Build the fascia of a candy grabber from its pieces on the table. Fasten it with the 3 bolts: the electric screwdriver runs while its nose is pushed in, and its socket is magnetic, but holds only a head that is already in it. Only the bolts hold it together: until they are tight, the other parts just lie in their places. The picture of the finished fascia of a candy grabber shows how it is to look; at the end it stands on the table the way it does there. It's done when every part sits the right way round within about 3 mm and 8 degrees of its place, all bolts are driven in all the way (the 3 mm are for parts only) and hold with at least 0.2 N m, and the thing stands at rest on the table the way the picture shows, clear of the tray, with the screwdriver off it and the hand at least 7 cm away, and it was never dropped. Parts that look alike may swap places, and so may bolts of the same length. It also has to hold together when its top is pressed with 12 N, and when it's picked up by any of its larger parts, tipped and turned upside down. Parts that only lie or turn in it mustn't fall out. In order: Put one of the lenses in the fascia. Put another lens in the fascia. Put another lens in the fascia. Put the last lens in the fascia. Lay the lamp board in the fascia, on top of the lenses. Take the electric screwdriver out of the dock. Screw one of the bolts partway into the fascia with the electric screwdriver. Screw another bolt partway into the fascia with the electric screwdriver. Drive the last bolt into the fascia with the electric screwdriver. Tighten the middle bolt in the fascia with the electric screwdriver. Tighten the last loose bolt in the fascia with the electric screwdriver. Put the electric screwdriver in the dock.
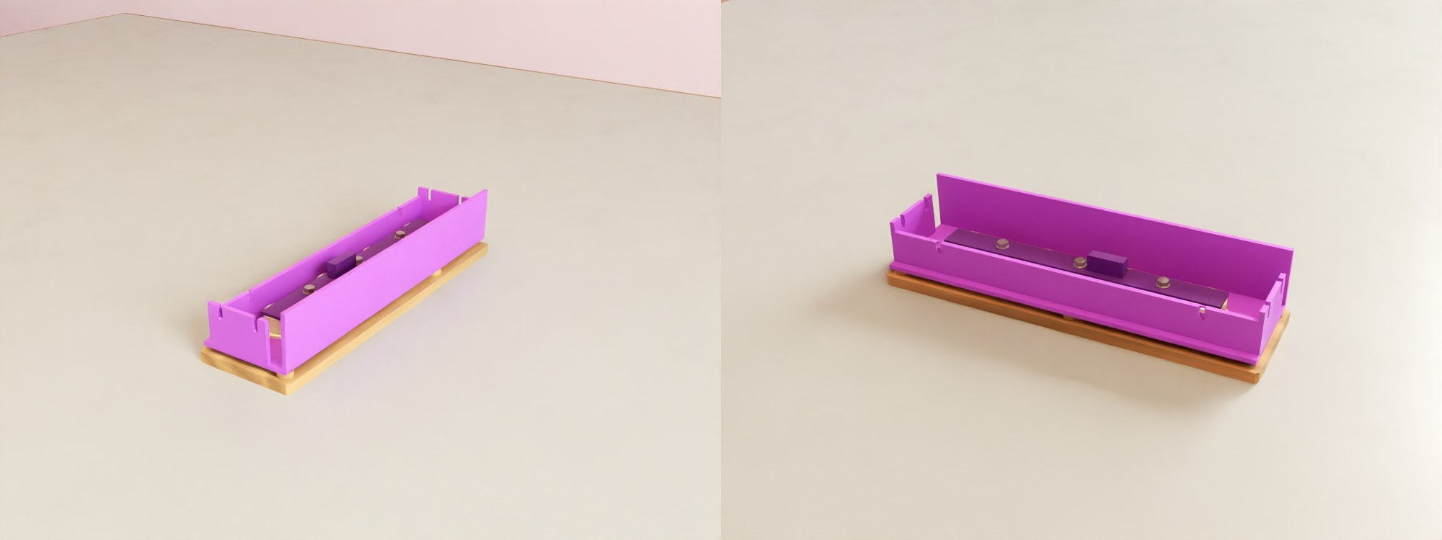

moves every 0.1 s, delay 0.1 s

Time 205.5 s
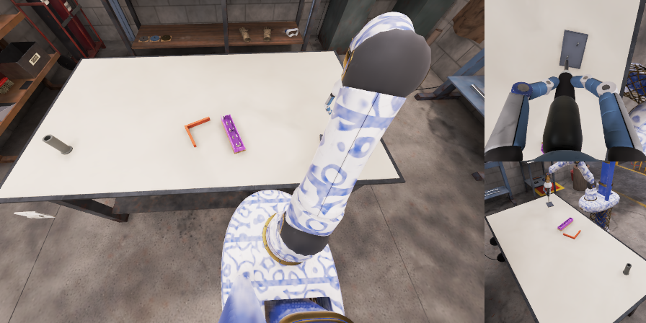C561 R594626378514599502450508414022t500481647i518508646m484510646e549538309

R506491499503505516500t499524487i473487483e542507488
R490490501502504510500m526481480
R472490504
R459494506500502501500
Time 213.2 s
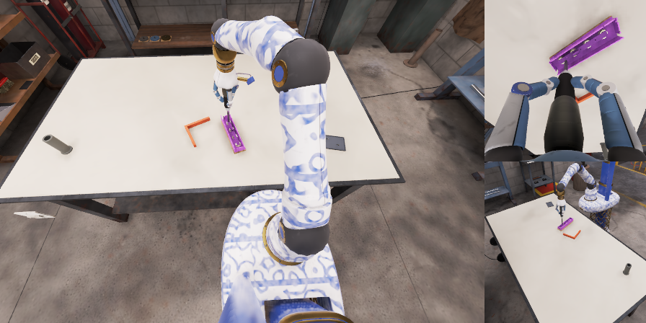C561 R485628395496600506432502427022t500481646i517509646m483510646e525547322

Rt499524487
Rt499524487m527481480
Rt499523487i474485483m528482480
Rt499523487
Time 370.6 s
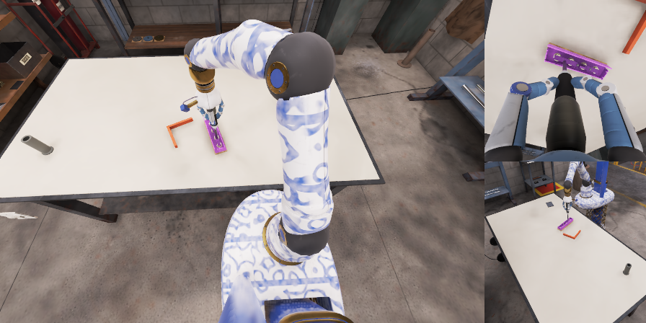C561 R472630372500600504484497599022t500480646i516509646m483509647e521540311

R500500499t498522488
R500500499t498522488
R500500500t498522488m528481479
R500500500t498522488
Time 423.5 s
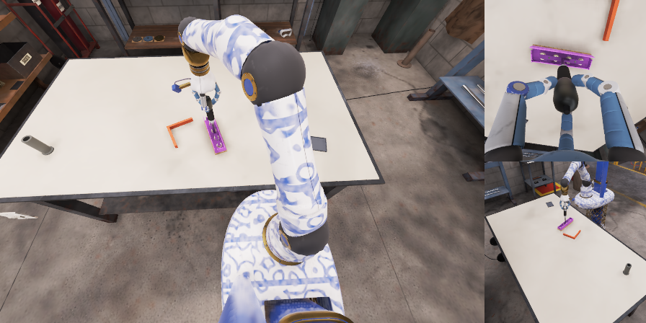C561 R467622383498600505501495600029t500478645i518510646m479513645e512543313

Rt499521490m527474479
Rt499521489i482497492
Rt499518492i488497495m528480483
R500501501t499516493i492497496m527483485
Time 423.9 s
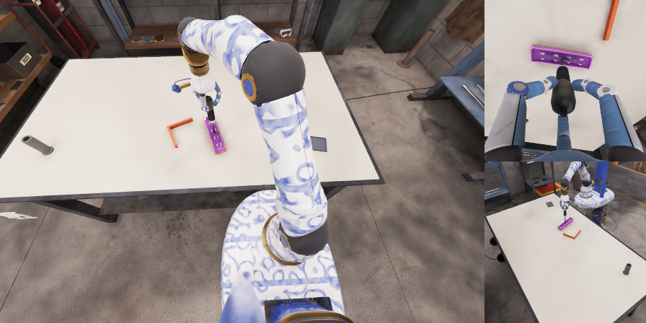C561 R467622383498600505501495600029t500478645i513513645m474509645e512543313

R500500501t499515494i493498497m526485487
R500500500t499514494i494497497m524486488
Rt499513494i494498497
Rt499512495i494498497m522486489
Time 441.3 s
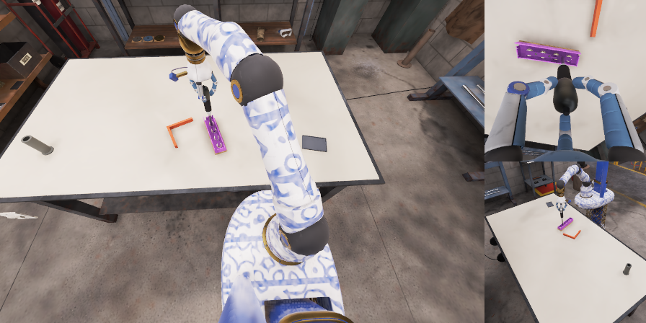C561 R463621394499600504501496600029t500478645i517511646m478512646e507554323

Rt498519491
R502499500t498519491
Rt498519490i479492488
Rt498519490
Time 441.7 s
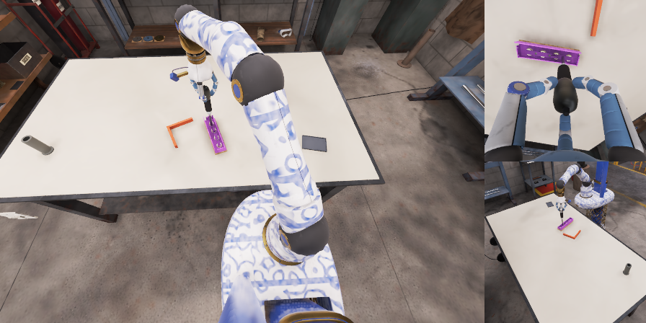C561 R464621394499600504501496600029t500478645i517511646m478512646e507553323

R500499500t498519490
R499499501t498519491
R498499500t498519491
R499499498t498519491
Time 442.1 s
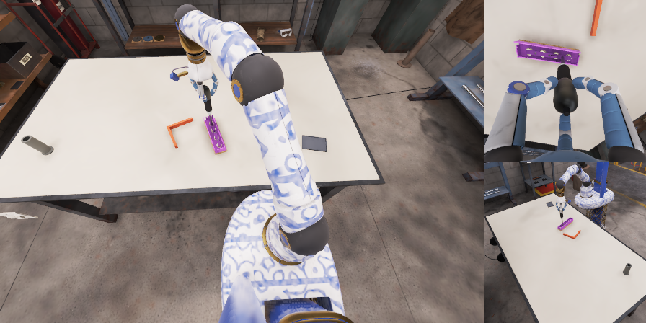C561 R464621395499600504501496600029t500479645i517512646m478512646e507554323

Rt498519491
R501499499t498519491
Rt498519491
R501500500t498519491
Rt498519491
Rt498519491
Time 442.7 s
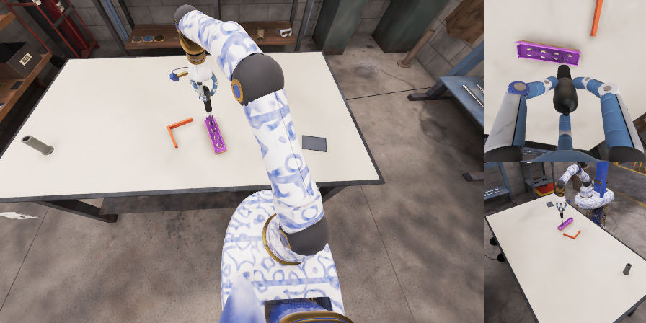C561 R464621394499600504501496600029t500478645i517512646m478512646e507553323

Rt498519491
Rt498519491
Rt498519491e496500498
Rt498519491
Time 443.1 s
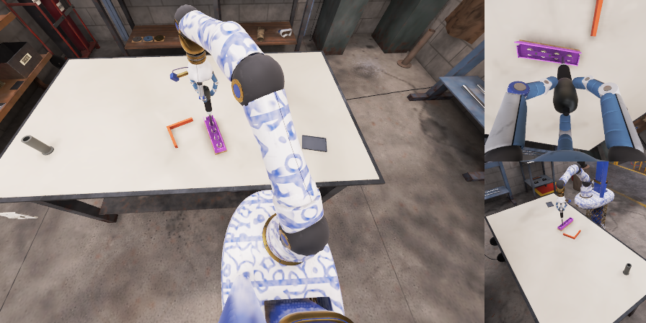C561 R464621394499600504501496600029t500478645i517512645m478512646e507553323

Rt498519491
Rt498519491
Rt498519491
Rt498519491
Rt498519491
Rt498519491
Rt498519491
Rt498519491
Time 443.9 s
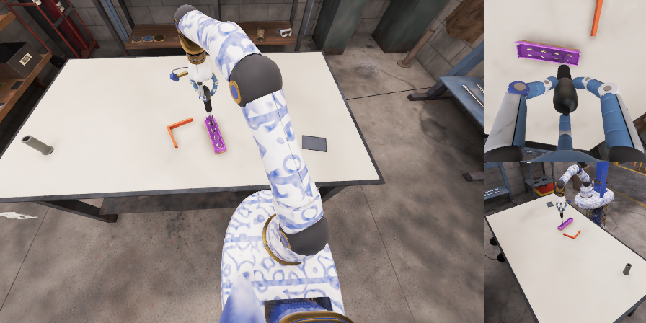C561 R464621394499600504501496600029t500478645i517512645m478512646e506553322

Rt498519491
Rt498519491
Rt498519491
R500502500t498519491
R500503501t498519491
R500504501t498519491
Rt498519491m531481480
Rt498519491
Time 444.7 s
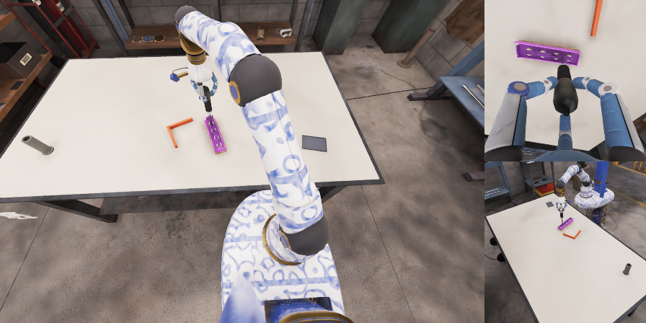C561 R464621395499600504501496600029t500479645i517512645m478512646e506554322

Rt498519491
Rt498519491
R500501500t498519491
R500500500t498519491
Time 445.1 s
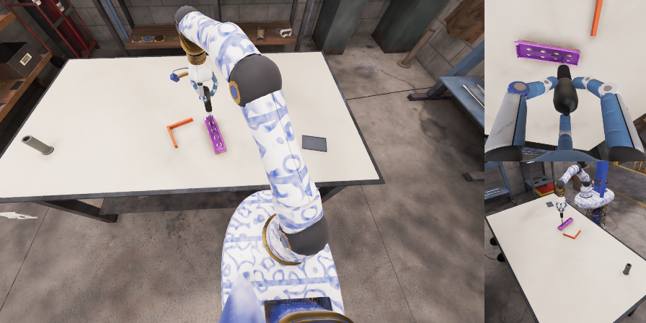C561 R464622394499600504501496600029t500479645i517512645m478512646e506554322

R500499500t498519491
R500499500t498519491
Rt498519491
Rt498519491
Rt498519491
Rt498519491i479492489
Rt498519491
Rt498519491
Rt498519491
Rt498519491
Rt498519491
Rt498519491
Rt498519491
Rt498519491
Rt498519491
Rt498519491
R500500500500501500500t498519491
R500502500t498519491
R501504500500501500500t498519491
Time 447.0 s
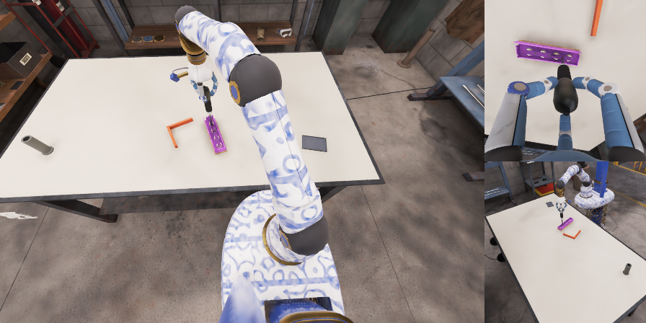C561 R464622395499600504502496600029t500479645i517512645m478512646e506554322

R501505500500501500500t498518491
R500505500500501500500t498518491
R499504499500501500500t498518491
R500504499500501500500t498518491
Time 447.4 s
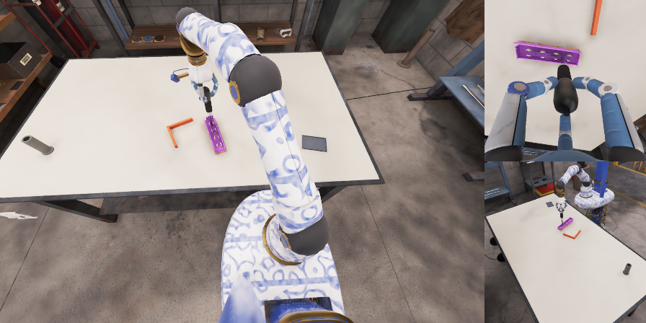C561 R464622395499600504503496600029t500479645i517512645m478513646e506554322

R500503500500502500500t498518491
Rt498518491
R500504500500501500500t498518491
R500504500500501500500t498518491
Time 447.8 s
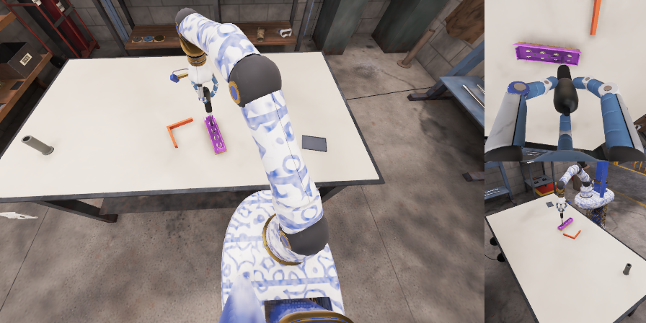C561 R464623394499600504505496600029t500479645i517512645m478513646e506553322

Rt498518491
R500503500499501500500t498518491
R501503500499502500500t498518491
Rt498518491
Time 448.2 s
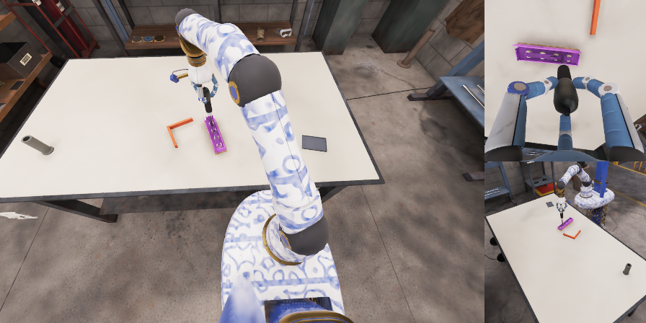C561 R464623394499600504506496600029t500479645i517512645m478513646e506553322

R500504501500501500500t498518491
R500504501500501500500t498518491
R500504500500501500500t498518491
R501503500500502500500t498518491
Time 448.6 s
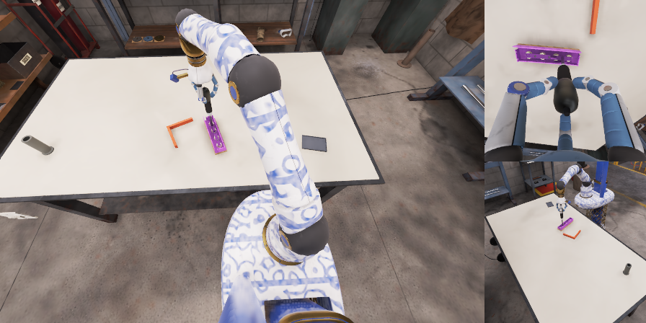C561 R464623394499600504508496600029t500479645i517512645m478513646e506554322

Rt498518491
Rt498518491i478492489m531480479
R500499500500500500500t499518491i472500489m523472479
Rt499518492i469503489m519470480
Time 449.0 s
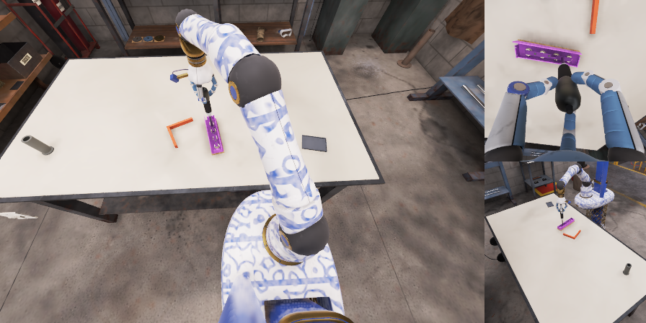C561 R464623394499600504509496599029t500479645i524505646m490519644e506553322

Rt499519491i469503488m517471481
Rt499519491
Rt499520490i475499489m524474480
Rt499520490i479496490m527476480
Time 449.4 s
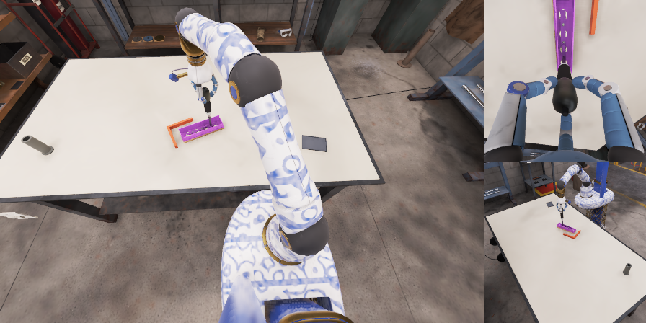C561 R463622394498600504509496599029t500478645i517512645m479513646e506553322

Rt499520490m529478480
Rt499517492i484496493m527480483
R500500501t499515493i486498494m524481485
Rt499514494i488498495m522482486
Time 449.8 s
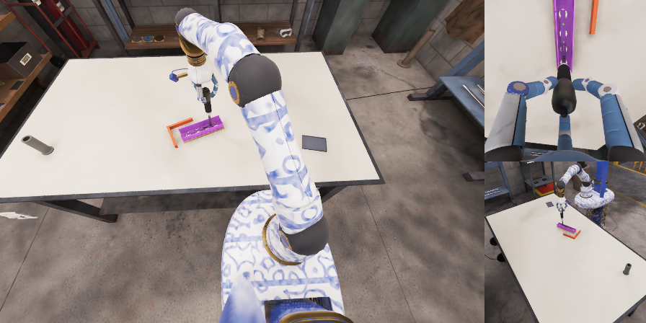C561 R463622394499600504509496599029t500478645i515513645m477512646e506553322

R501500500t499513495i489498496m521482488
R501499500t499512495i490498496m520483488
Rt499512495i491498497m520483489
Rt499512495i492498497m519484489
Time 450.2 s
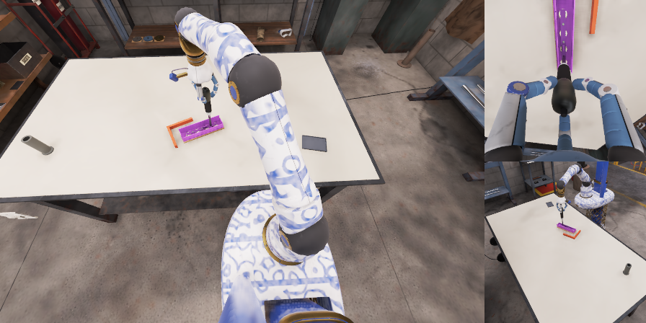C561 R464622394499600504510496599030t500477646i515513645m477512646e506553322

Rt499511495
Rt499511495
Rt499511496m519485490
Rt499511495i493498497
Rt499511495
Rt499511495
Rt499511495i493497497
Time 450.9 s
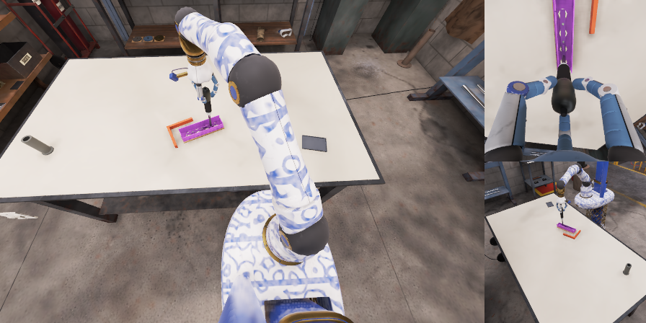C561 R464622394499600504510496599030t500477646i516513646m477512646e506553322

Rt499512495
Rt499512495
Rt499512495
Rt499512495m518486490
Rt499512495i493497497
Rt499512495
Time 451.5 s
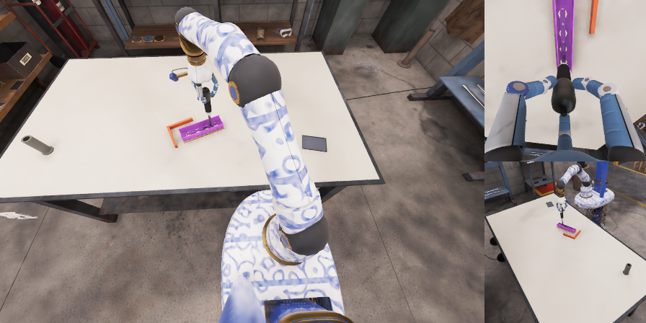C561 R464622394499600504510496599030t500477646i516512646m477512646e506553322

Rt499512495
Rt499512495
Rt499512495
Rt499512495i494497497
Rt499512495i494496497
Rt499512495
Rt499512495
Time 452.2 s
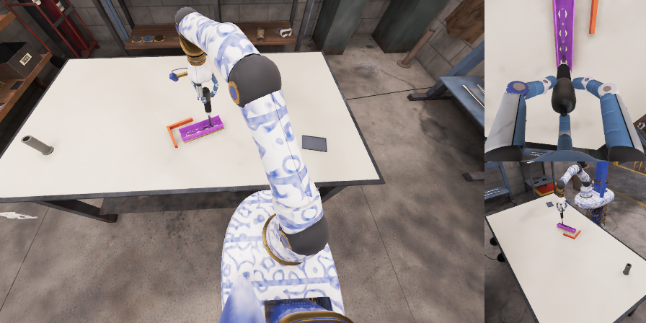C561 R464622394499600504510496599030t500477646i516512646m477512646e506553322

Rt499512495m518486490
Rt499512495
Rt499512495
Rt499512495
Rt499512495
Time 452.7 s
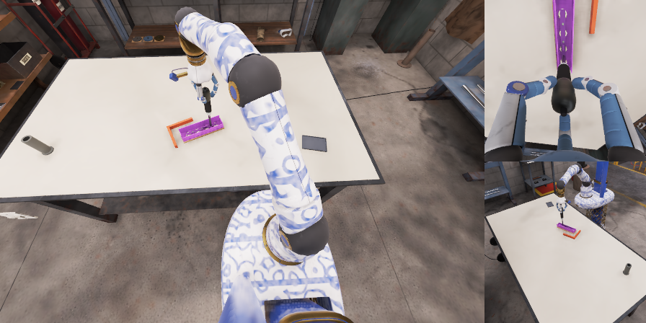C561 R464622394499600504510496599030t500477646i516512646m477512646e506553322

Rt499512495i494496497
Rt499512495
Rt499512495m518486490
Rt499512495
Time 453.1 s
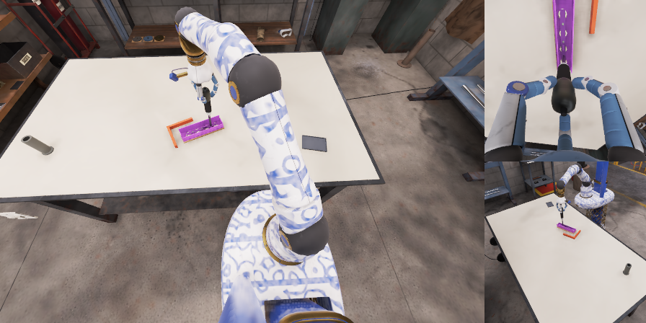C561 R464622394499600504510496599030t500477646i517511646m478512646e506553322

Rt499512495
Rt499512495
Rt499512495
Rt499512495
Rt499512495
Rt499512495
Rt499512495i494496497
Rt499512495
Rt499512495
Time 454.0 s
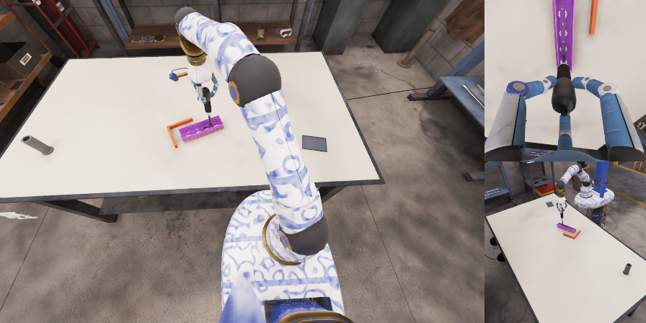C561 R464622394499600504510496599030t500477646i517511646m478512646e506553322

Rt499512495
Rt499512495m517485490
Rt499512495
Rt499512495
Rt499512495
Rt499512495
Rt499512495
Rt499512495
Rt499512495
Rt499512495
Rt499512495
Rt499512495
Rt499512495
Rt499512495
Rt499512495
Rt499512495
Rt499512495
Rt499512495i494496498
Rt499512495
Rt499512495
Rt499512495
Rt499512495
